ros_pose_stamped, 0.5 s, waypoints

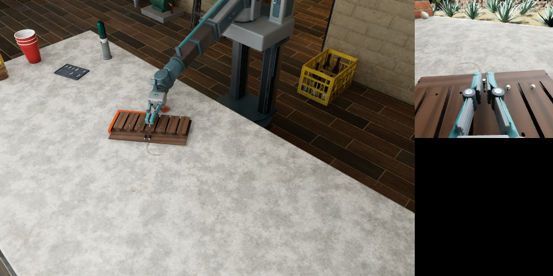R 868 218 56, 81 55 -19, 56 -83 1, 6. Base. Camera 1465 1122 936, -52 -51 -68, -70 72 0
pose: {position: {x: 0.8680, y: 0.2182, z: 0.0562}, orientation: {x: -0.736, y: -0.229, z: -0.609, w: 0.185}}
gripper: {position: 0.0062}
base: {forward: 0.0000, left: 0.0000, turn_left: 0.000}

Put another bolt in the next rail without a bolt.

pose: {position: {x: 0.8681, y: 0.2181, z: 0.0508}, orientation: {x: -0.738, y: -0.228, z: -0.608, w: 0.182}}
gripper: {position: 0.0005}
